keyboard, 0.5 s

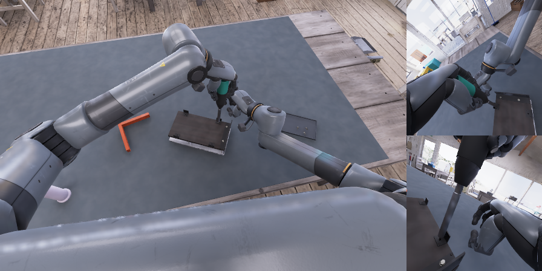R 95 627 453, -39 87 29, -29 -42 86, 3, tips 17 32 107, 25 60 109, 6 44 75, -13 40 66. L 58 473 387, 2 100 -1, -92 1 -38, 25, tips 17 -26 123, 25 -67 124, 6 -68 124, -14 -61 121. Base. Camera 691, 0 89 46, 100 0 0

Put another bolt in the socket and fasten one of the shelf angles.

R> x1 L> f5 x15
